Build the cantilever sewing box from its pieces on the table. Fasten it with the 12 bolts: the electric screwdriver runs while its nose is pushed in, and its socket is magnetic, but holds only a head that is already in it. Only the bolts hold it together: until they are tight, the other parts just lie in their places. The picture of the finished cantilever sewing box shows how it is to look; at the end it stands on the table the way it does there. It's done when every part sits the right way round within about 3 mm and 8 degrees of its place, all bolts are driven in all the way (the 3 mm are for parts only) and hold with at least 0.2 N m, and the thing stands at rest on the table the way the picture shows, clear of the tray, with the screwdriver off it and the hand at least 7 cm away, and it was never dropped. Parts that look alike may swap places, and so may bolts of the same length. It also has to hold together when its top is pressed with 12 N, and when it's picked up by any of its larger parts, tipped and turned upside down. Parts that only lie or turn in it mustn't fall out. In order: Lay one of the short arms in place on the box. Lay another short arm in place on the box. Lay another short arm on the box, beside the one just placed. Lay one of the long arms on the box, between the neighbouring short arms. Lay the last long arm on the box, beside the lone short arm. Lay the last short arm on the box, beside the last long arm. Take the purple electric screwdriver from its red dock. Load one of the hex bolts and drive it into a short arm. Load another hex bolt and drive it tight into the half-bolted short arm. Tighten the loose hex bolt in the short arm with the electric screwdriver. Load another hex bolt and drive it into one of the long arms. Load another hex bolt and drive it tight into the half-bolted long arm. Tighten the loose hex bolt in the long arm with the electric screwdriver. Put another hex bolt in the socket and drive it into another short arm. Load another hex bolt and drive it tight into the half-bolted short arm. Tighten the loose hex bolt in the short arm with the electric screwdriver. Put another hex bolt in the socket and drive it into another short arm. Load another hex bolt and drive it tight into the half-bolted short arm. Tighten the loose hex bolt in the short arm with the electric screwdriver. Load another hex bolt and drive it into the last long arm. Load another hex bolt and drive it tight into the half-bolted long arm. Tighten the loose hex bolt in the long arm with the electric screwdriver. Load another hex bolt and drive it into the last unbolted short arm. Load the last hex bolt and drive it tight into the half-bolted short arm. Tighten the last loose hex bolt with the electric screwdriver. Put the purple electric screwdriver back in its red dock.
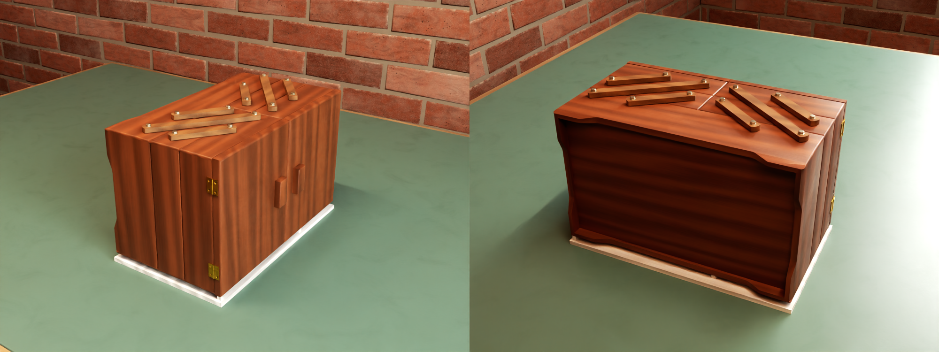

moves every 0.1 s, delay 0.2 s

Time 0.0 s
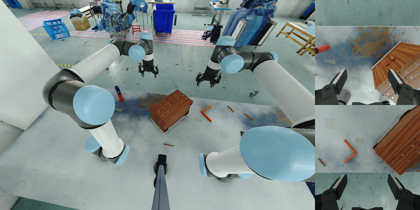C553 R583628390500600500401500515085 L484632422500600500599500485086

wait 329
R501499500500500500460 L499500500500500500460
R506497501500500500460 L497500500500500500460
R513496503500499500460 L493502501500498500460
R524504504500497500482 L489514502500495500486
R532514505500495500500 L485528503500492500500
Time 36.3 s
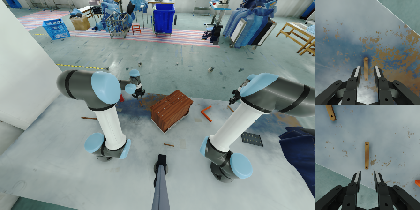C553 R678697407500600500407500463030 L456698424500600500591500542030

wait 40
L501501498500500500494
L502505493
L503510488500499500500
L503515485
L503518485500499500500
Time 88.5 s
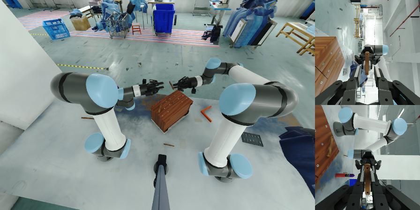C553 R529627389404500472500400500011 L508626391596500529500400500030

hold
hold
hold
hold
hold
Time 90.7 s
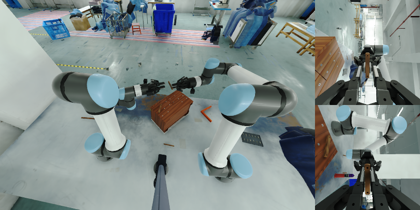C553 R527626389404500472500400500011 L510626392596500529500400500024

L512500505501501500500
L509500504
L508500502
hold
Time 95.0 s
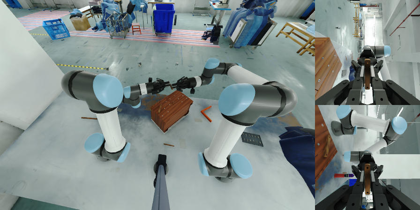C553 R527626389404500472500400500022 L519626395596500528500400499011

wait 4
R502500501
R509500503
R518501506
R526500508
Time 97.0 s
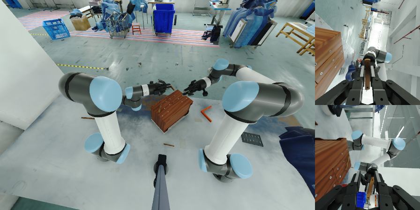C553 R548633378414509450493400495031 L522632395594510532502403524011

R501514464506485492500 L508508501484494505500
R502514464506485491500 L508509502484494506500
R501515464507485491500 L509509502484494506500
R499517464508486491500 L510509501485494506500
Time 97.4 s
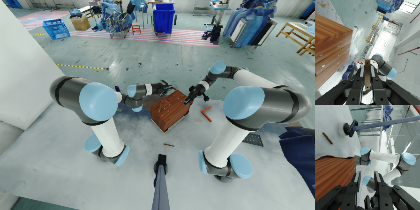C553 R549640362428521434485402485031 L525636396591524535505412547011

R498518464508486491500 L510508500485494507500
R497517465508487491500 L510508500485495508500
R495517465509488490500 L509509501485494508500
R493520466510488490500 L508509501486494508500
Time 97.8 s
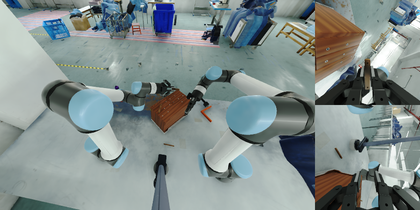C553 R549647346447536423477407472031 L530640396585539535507426567011

R491522469511488491500 L507509501486494509500
R489522471512489491500 L507508501486494510500
R487521472512490492500 L507506501487494510500
R486522473513491492500 L506506501488494510500
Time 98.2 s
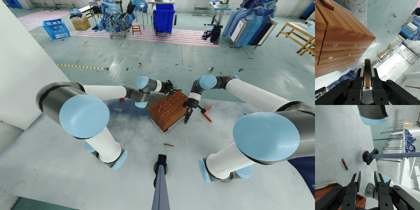C553 R546656332467552421472415455031 L534644397577556531509443582011

R485524473514492492500 L507507500488493511500
R484525475514493493500 L506507500488493512500
R483525477515493494500 L506507500488494512500
R480525479516493495500 L505506500490495512500
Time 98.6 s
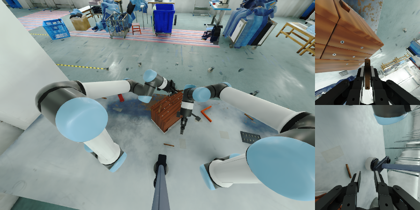C553 R540666320486569429470428437031 L537647397564572525508461592011

R478526479516494496500 L505506500490495513500
R479526480516495497500 L504506500491494513500
R480526481517496497500 L503505500491494514500
R480525483518496498500 L503505500492495515500
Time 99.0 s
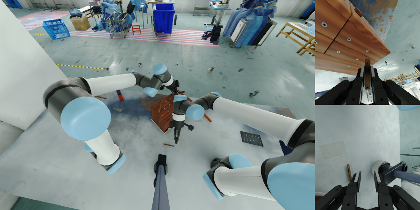C553 R531678310499583445473447420031 L539650398547586517506478597011

R480523485518497500500 L503505500492495515500
R481521487517498502500 L503504500493496515500
R484520488517498503500 L502503500494496515500
R486519489517499503500 L501503500495496516500
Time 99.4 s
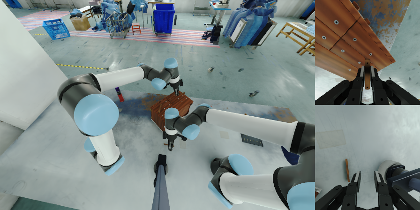C553 R523689302506594468477470408031 L540653397526596508501492600011

R489516491516499504500 L501504501496497515500
R492514494513500504500 L502506501497498510500
R494513496509500504500 L502507501498499505500
R497508498 L501505500
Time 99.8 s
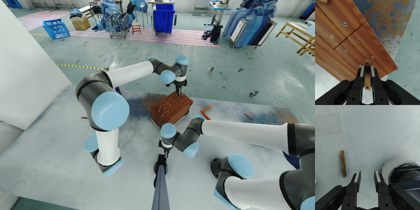C553 R516697298503600491480492402031 L541654397504600501496499600011

hold
hold
hold
hold
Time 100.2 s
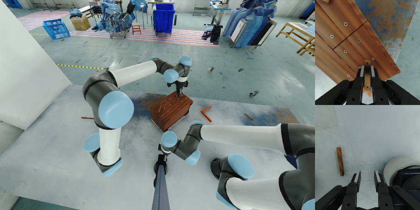C553 R515700296500600499480499402031 L541657398499600499496500600011

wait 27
L500500501
L500502505
L499504509
L498506508
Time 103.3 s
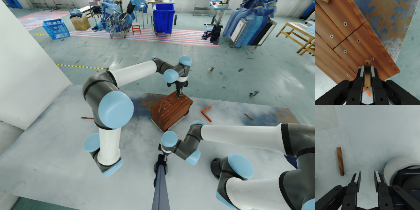C553 R515700296500600499480499402031 L542656398500600500496500600011

L499507506501500499500
L500507503
L500505500
hold
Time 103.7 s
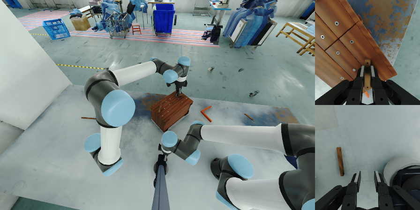C553 R515700296500600499480499402031 L541659401500600500496500600011

hold
hold
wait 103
R501500501 L500501500499500500514
R504502508 L500501500499500500508
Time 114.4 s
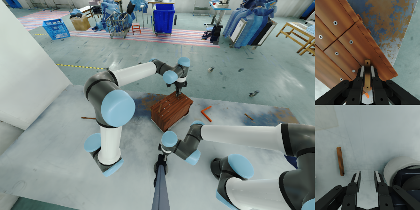C553 R515700296500600499480499402031 L541660401500600500496500600011

R507505516
R510507523
R512508527
R511509524501501500500
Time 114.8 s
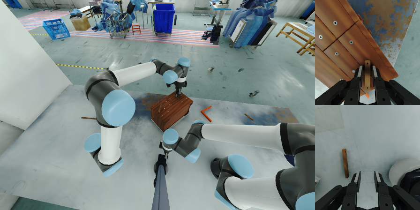C553 R516701300500600499480499402031 L541660401500600499496501600020

R508510519
R505510511 L500496500
R503508506 L499492501500500500511
R501504500 L493488502
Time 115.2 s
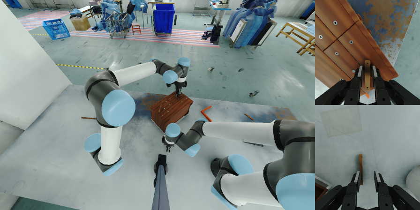C553 R521706311500600499479499402031 L541660401500600499496501600020

R499501497 L485487502
R499500496 L473489502500501500500
R499500496 L462493502
R499500495 L454495502500501500500
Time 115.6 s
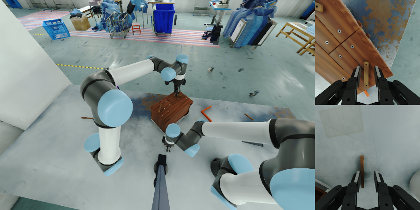C553 R521707311500600500479500402031 L537655402501600500496500600031

R499499496 L451498501
R498495502 L447500503500501500500
R496491507 L446500505
R495489509 L447500503500501501500
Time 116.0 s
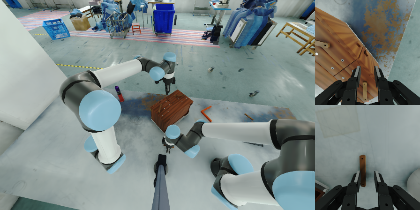C553 R521707309500600500479500402031 L516654402501600500497500600031

R495490507 L449501501
L449502501500501501500
L449503501500501501500
R500500500 L448504501500501501500
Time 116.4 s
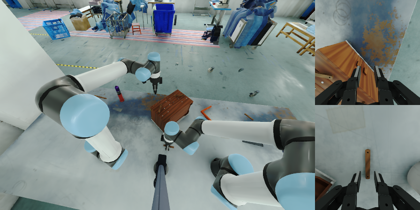C553 R519703312500600500479500402031 L493654404501600500499500600031

L448505501500501501500
L447506501500501501500
L446506500500501501500
L447507498
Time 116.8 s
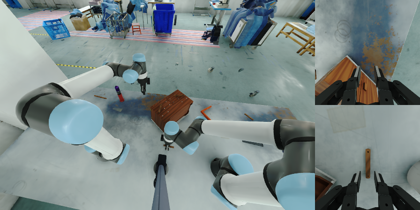C553 R519703312500600500479500402031 L470656404501600500500500600031

L448508496500501501500
L448509494
L449509494500501501500
L448509493
